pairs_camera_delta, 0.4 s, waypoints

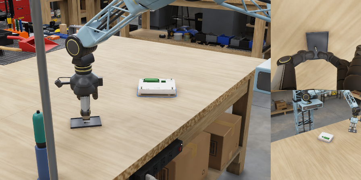R -180 94 1320, 1 90 44, -9 -44 90, 7, tips 0 -16 158, 30 125 157, 0 14 160, -30 125 157. Camera 602, -1 -93 -36

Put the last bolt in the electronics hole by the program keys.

position x=+2 y=-1 z=+0 rotation rx=-1.2 ry=-13.8 rz=-5.8 thumb thumb_x=+0 thumb_y=+0 thumb_z=+0 index index_x=+0 index_y=+1 index_z=-1 middle middle_x=+0 middle_y=+0 middle_z=+0 ring ring_x=+0 ring_y=+0 ring_z=+0
